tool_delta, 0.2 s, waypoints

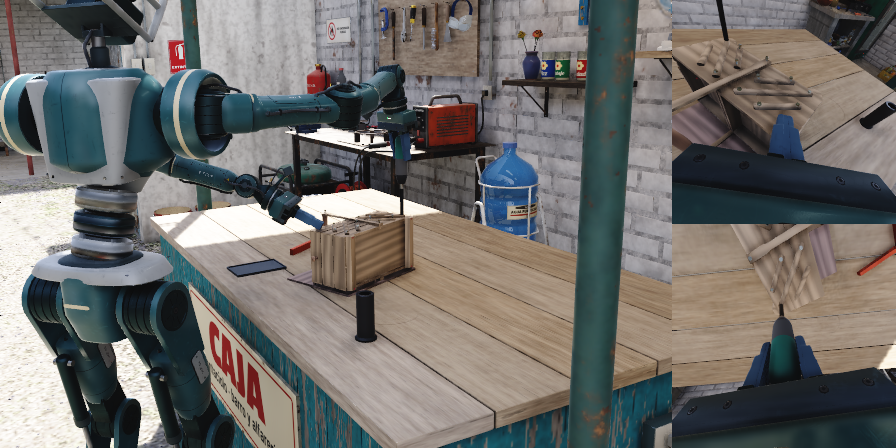R 167 274 1855, 14 99 10, -57 0 82, 32. L -61 431 1747, 86 47 -19, -22 1 -98, 0. Base. Camera 599, -1 24 97, 100 3 0

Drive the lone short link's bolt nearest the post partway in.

R501500504500501500468 L499500501500500500500 B500500500
